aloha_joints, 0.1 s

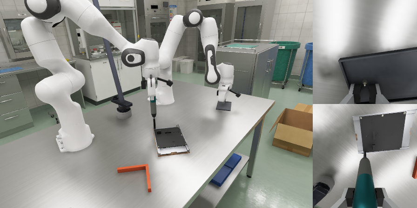R joints 28 -14 26 149 8 44 2, 313 -26 229, -1 -1 -100, 70 -71 0, 31. L joints -38 24 4 146 -10 9 -192, 434 589 16, 0 0 -100, 21 -98 0, 12. Camera 964 -656 585, -64 65 -41, 73 69 -5
[-0.655, 0.427, 0.069, 2.550, -0.171, 0.166, -3.351, 0.16, 0.483, -0.245, 0.450, 2.609, 0.141, 0.771, 0.032, 0.39]

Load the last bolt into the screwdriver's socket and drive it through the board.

[-0.656, 0.427, 0.069, 2.551, -0.171, 0.165, -3.352, 0.16, 0.486, -0.246, 0.454, 2.606, 0.141, 0.773, 0.038, 0.00]
